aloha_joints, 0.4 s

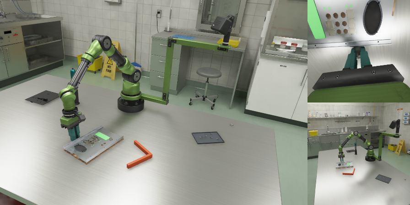R joints 17 40 7 95 -12 53 68, 452 -69 18, 1 11 -99, 100 -9 0, 16. Camera 1200 601 703, -84 -31 -44, -38 92 7
[0.290, 0.705, 0.118, 1.656, -0.204, 0.926, 1.189, 0.17]

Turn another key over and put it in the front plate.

[0.290, 0.711, 0.117, 1.653, -0.204, 0.923, 1.189, 0.33]
